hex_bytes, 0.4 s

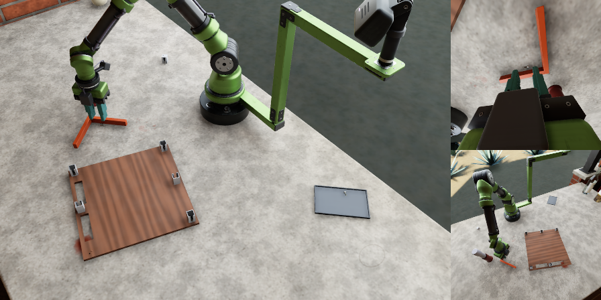R -409 913 989, -2 100 0, -98 -2 20, 29. Camera 970, 0 74 68, 100 0 0

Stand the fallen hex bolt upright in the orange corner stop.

8297FF93182C800736B0A
